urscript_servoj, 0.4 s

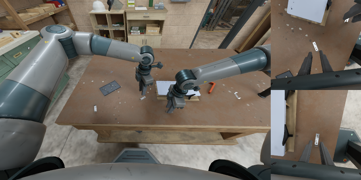R joints 107 43 -125 136 -99 65 3, 420 -210 34, -1 0 -100, -100 2 1, 28. L joints 98 11 -102 104 -85 79 25, 519 -39 88, 0 1 -100, -92 -40 -1, 28. Torso joints 608. Base. Camera 132 0 568, 64 1 -77, 2 -100 0
servoj([1.8688, 0.7494, -2.1880, 2.3813, -1.7196, 1.1335, 0.0472]) # right
rq_move(199) # right
servoj([1.7061, 0.1940, -1.7752, 1.8213, -1.4893, 1.3751, 0.4432]) # left
rq_move(199) # left
set_torso([0.608])
set_base([0.000, 0.000, 0.0000])

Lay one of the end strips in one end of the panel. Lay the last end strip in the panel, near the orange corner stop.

servoj([1.8915, 0.7545, -2.1787, 2.3874, -1.6902, 1.1414, 0.0377]) # right
servoj([1.6684, 0.1868, -1.8415, 1.8285, -1.5510, 1.3101, 0.6817]) # left
set_torso([0.598])
